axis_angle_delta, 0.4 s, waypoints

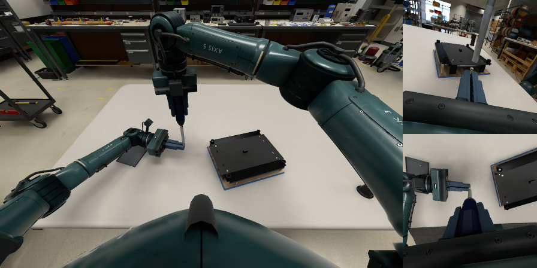R 480 69 1021, -1 0 -100, 17 -99 0, 29. L 482 80 847, -17 -98 -7, -99 17 0, 3. Base. Head 0 45. Camera 111 0 1289, 71 0 -71, 0 -100 0

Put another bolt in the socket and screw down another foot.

right position: 0.2 0.0 -1.0; gripper: 0.0
left position: 0.0 0.0 0.0; gripper: 0.5
base: 0.0 0.0 0.0
head: 0.1 0.0
